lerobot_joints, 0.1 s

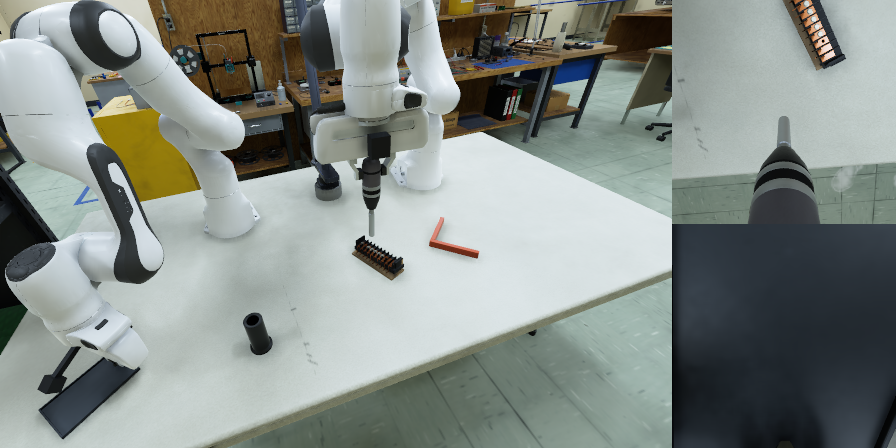R joints -40 29 7 134 -12 17 -163, 487 -619 780, 0 0 -100, -63 -78 1, 14. L joints -80 -19 116 105 18 67 25, 509 -45 1097, 1 0 -100, 9 100 0, 35. Camera 993 -254 1360, -78 21 -59, 31 95 -7
{"right_j1.pos": -40.0, "right_j2.pos": 29.0, "right_j3.pos": 7.1, "right_j4.pos": 134.4, "right_j5.pos": -12.2, "right_j6.pos": 17.3, "right_j7.pos": -163.0, "right_grip.pos": 18, "left_j1.pos": -80.3, "left_j2.pos": -18.9, "left_j3.pos": 116.1, "left_j4.pos": 105.3, "left_j5.pos": 18.1, "left_j6.pos": 66.8, "left_j7.pos": 24.8, "left_grip.pos": 44}

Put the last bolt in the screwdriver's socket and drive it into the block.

{"right_j1.pos": -40.0, "right_j2.pos": 29.0, "right_j3.pos": 7.1, "right_j4.pos": 134.4, "right_j5.pos": -12.1, "right_j6.pos": 17.3, "right_j7.pos": -163.0, "right_grip.pos": 11, "left_j1.pos": -80.2, "left_j2.pos": -18.8, "left_j3.pos": 116.1, "left_j4.pos": 105.3, "left_j5.pos": 18.0, "left_j6.pos": 66.9, "left_j7.pos": 24.9, "left_grip.pos": 0}
